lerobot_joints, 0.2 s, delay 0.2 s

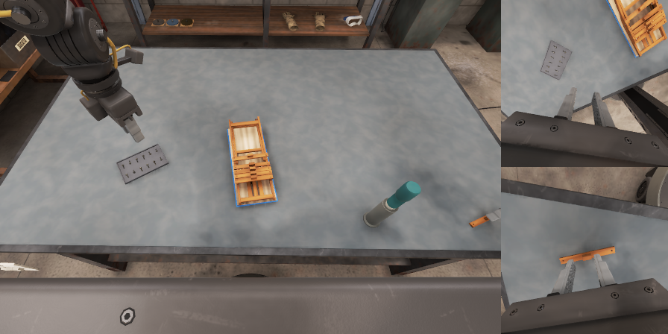R joints 79 80 -111 74 -60 6 65, 354 -696 41, 0 0 -100, -36 93 0, 36. L joints 120 37 -118 121 -71 16 -51, 461 261 266, 0 0 -100, -67 -74 0, 30. Torso joints 743. Base. Head 0 58. Camera 119 0 664, 53 0 -85, 0 -100 0
{"right_j1.pos": 79.3, "right_j2.pos": 80.2, "right_j3.pos": -110.6, "right_j4.pos": 74.1, "right_j5.pos": -59.6, "right_j6.pos": 6.4, "right_j7.pos": 64.9, "right_grip.pos": 33, "left_j1.pos": 119.9, "left_j2.pos": 36.8, "left_j3.pos": -117.6, "left_j4.pos": 120.5, "left_j5.pos": -70.7, "left_j6.pos": 15.8, "left_j7.pos": -51.4, "left_grip.pos": 27, "t1.pos": 742.6, "forward.pos": 0.0, "left.pos": 0.0, "turn_left.pos": 0.0, "pan.pos": -0.1, "tilt.pos": 58.0}

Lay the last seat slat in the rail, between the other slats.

{"right_j1.pos": 76.4, "right_j2.pos": 79.1, "right_j3.pos": -111.1, "right_j4.pos": 73.5, "right_j5.pos": -56.2, "right_j6.pos": 6.8, "right_j7.pos": 66.0, "right_grip.pos": 33, "left_j1.pos": 119.9, "left_j2.pos": 36.8, "left_j3.pos": -117.6, "left_j4.pos": 120.5, "left_j5.pos": -70.7, "left_j6.pos": 15.8, "left_j7.pos": -51.4, "left_grip.pos": 27, "t1.pos": 742.6, "forward.pos": 0.0, "left.pos": 0.0, "turn_left.pos": 0.0, "pan.pos": -0.1, "tilt.pos": 58.0}
